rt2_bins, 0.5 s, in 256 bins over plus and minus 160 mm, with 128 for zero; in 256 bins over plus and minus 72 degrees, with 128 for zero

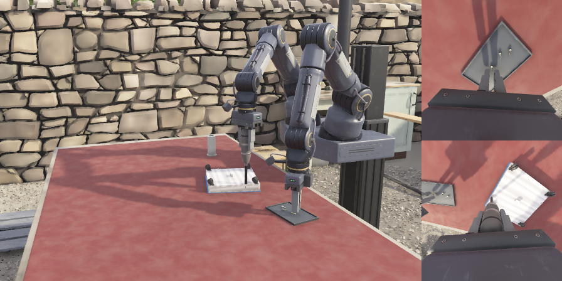R 460 161 177, 1 1 -100, 38 -93 -1, 36. L 391 410 28, 0 0 -100, -69 -72 0, 9. Base. Camera 980 1454 531, -28 -93 -24, -96 29 -2

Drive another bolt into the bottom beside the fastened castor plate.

0 128 128 128 128 128 128 255 128 128 128 128 128 128 233 128 128 128
